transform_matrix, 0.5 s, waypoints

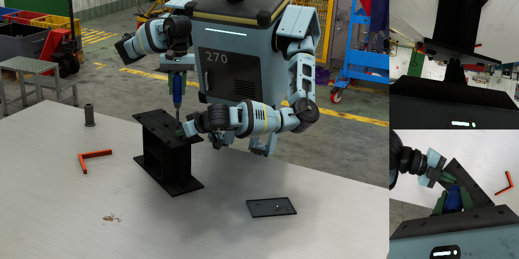R 484 6 355, 11 6 -99, 49 -87 0, 29. L 485 17 204, -22 -81 -55, 97 -26 0, 2. Base. Camera 1841 858 966, -78 -45 -42, -50 86 1
right matrix: 0.864 0.491 0.114 0.484 0.487 -0.871 0.061 0.006 0.129 0.002 -0.992 0.355; gripper: 0.029
left matrix: 0.147 0.965 -0.217 0.485 0.531 -0.261 -0.806 0.017 -0.835 0.003 -0.551 0.204; gripper: 0.002
base: 0.000 0.000 0.000

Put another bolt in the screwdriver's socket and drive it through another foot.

right matrix: 0.867 0.486 0.111 0.486 0.482 -0.874 0.059 0.006 0.126 0.002 -0.992 0.352; gripper: 0.000
left matrix: 0.144 0.965 -0.218 0.485 0.541 -0.261 -0.800 0.018 -0.829 -0.003 -0.560 0.199; gripper: 0.003
